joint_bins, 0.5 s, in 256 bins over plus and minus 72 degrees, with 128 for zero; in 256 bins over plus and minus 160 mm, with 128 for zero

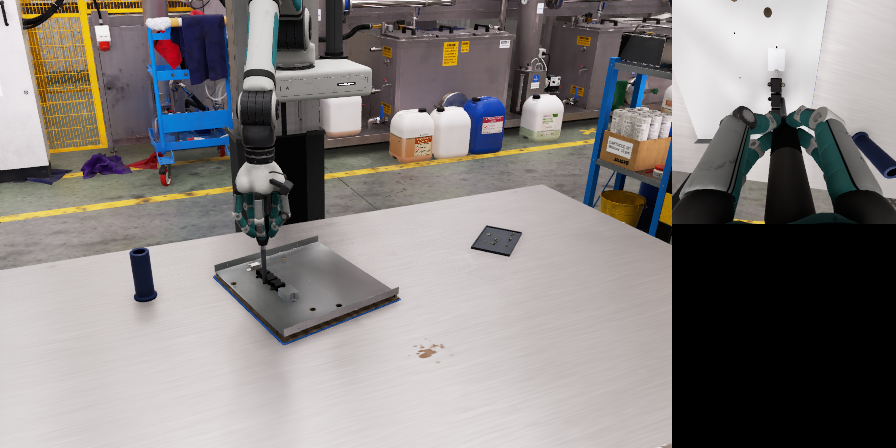R joints 24 51 89 -1 37 106, 609 -246 141, 4 -3 -100, -63 -77 0, 21, tips 0 -19 146, 19 -8 146, 13 14 145, -8 16 145, -18 -2 145. Torso joints 780. Base. Camera 1704 -528 650, -85 35 -40, 38 93 0

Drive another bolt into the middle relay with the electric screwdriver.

128 131 127 128 126 128 12 129 116 140 144 122 147 137 140 145 119 142 146 111 125 148 128 128 128 128
